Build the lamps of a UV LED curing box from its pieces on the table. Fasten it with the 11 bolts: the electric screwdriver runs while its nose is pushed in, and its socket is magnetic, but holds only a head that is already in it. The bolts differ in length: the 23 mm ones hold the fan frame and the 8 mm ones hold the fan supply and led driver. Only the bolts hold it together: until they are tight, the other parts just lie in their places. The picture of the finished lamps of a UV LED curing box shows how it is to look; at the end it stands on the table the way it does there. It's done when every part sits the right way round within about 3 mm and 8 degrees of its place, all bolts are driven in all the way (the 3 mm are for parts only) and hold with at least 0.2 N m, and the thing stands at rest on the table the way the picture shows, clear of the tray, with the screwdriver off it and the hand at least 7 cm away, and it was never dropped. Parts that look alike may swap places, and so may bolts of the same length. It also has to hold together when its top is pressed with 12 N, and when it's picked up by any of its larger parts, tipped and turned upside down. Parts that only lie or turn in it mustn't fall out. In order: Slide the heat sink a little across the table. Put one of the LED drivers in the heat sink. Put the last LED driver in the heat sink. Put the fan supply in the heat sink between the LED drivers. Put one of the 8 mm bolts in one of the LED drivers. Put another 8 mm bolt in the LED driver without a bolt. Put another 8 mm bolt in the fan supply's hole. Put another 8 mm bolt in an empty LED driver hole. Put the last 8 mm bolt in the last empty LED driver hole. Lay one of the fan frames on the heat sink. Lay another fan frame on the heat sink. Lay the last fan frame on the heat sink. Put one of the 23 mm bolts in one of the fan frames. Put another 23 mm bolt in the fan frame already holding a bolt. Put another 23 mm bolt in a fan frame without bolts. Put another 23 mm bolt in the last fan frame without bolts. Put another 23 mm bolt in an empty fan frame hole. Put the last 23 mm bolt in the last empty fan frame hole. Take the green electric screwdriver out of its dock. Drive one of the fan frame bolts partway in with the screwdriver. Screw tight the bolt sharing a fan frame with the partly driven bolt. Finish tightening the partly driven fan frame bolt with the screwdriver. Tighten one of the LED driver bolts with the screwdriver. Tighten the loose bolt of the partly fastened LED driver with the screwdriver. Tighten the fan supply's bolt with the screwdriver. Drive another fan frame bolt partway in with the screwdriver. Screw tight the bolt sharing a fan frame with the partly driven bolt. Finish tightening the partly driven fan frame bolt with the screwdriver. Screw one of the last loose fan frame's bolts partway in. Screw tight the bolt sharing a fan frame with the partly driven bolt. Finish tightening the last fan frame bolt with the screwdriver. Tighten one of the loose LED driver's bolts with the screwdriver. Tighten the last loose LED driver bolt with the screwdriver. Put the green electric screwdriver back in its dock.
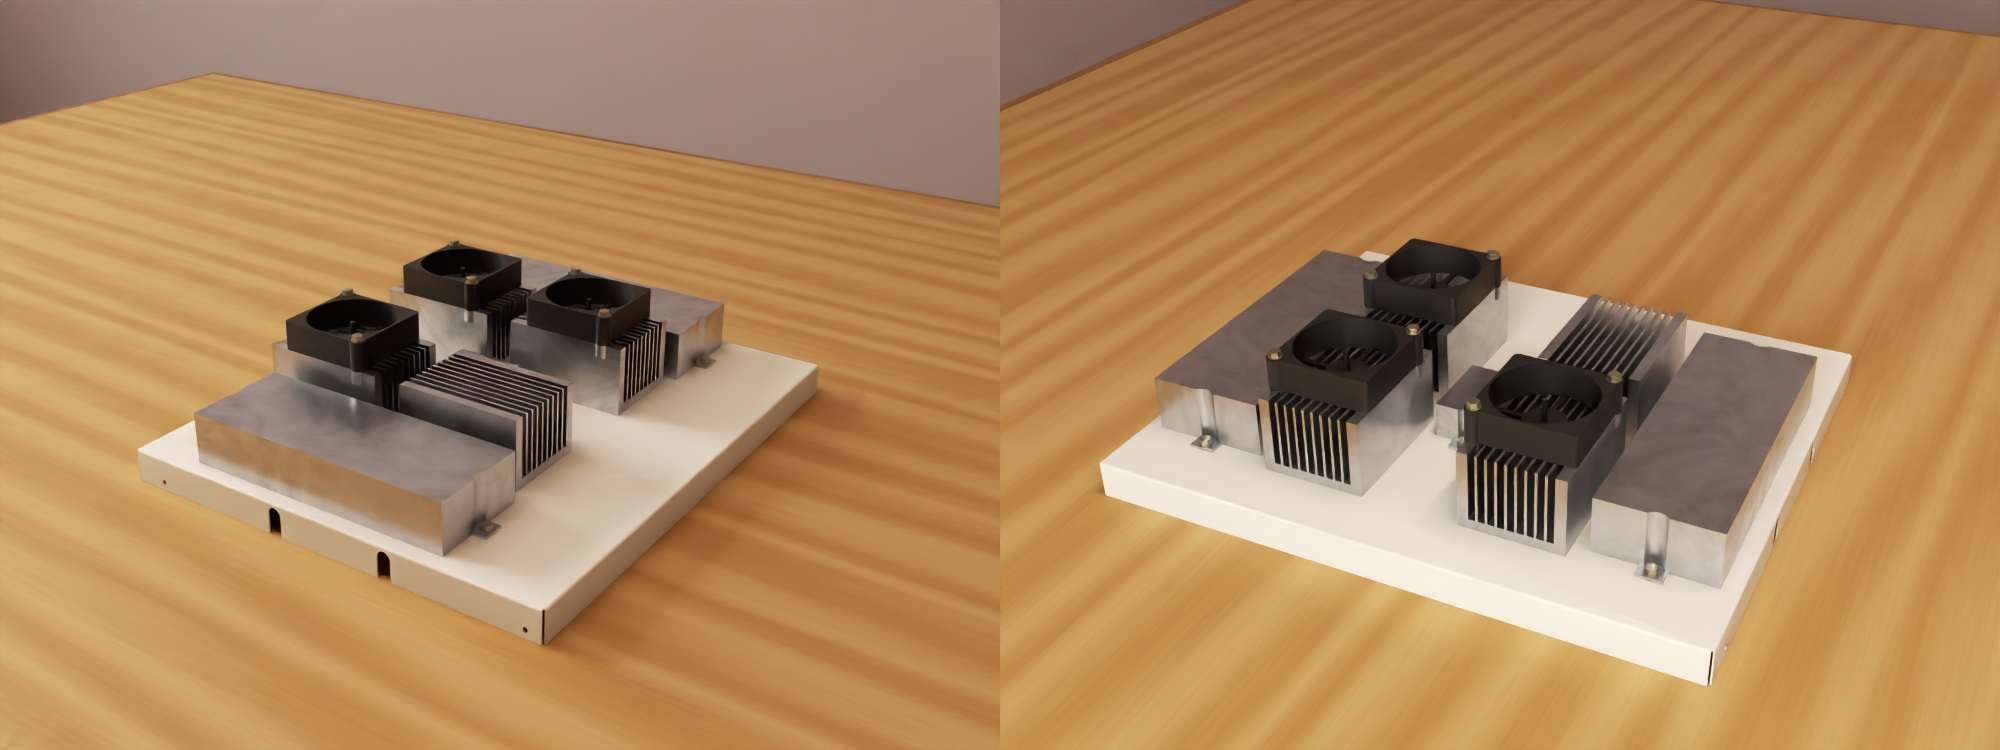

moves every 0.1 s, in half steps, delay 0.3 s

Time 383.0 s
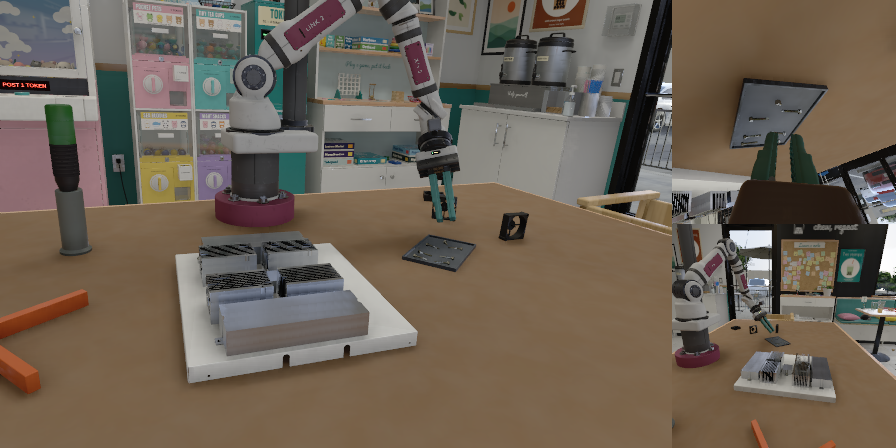C517 R557561459508571430595473483012

R502512499464470521500
R502518501471478515500
R502524501480486510500
R502524499489494505500
R502520499
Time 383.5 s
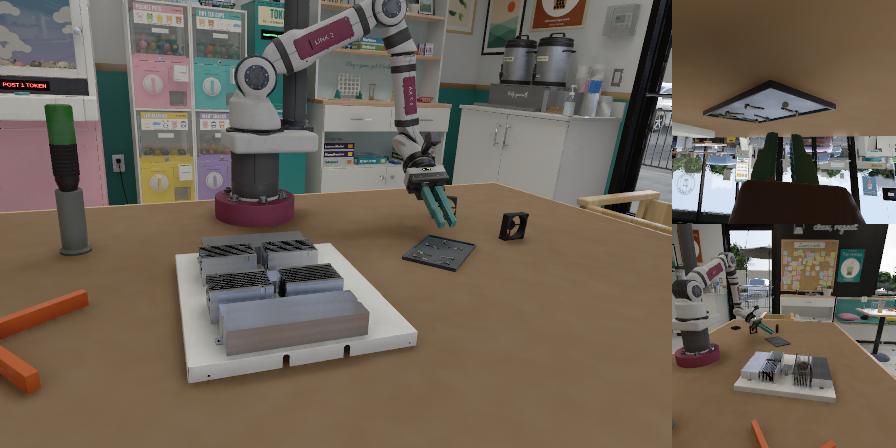C517 R558563459522546414597494522012

hold
hold
hold
hold
hold
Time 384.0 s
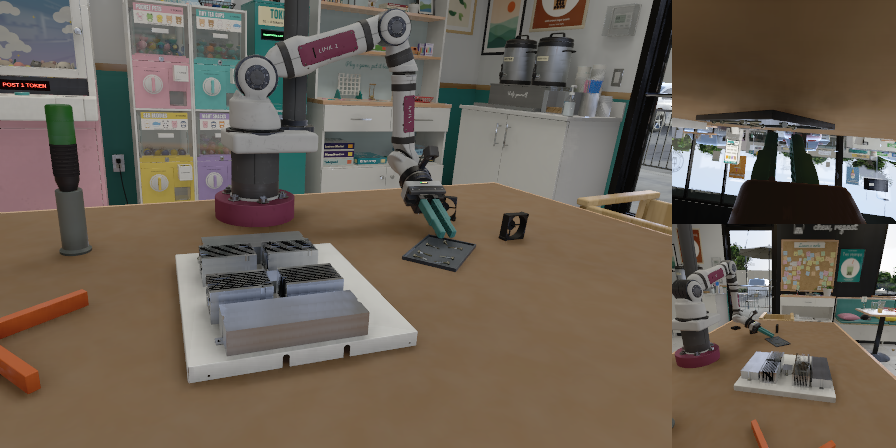C517 R559568459525540412596499527012

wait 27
R500502500
R499508498
R499510498
R498510501500502500500
R499508502
R499506502
R500506500
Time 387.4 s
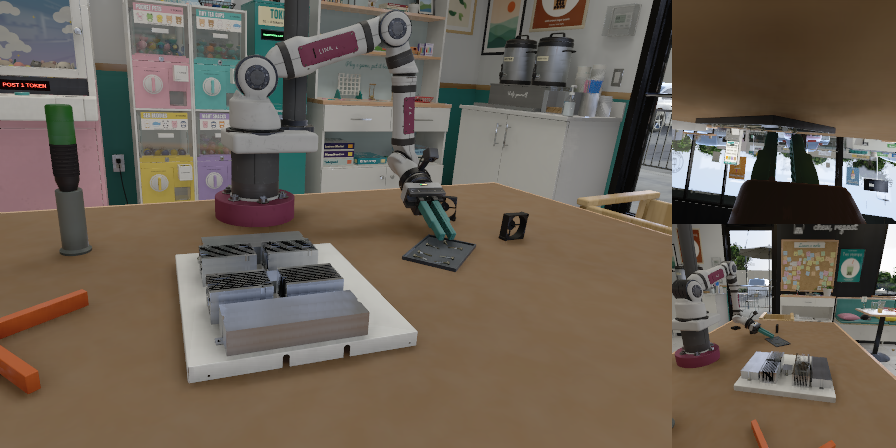C517 R558569459525540412596499527012

hold
R500504500
hold
R500502500501500502488
hold
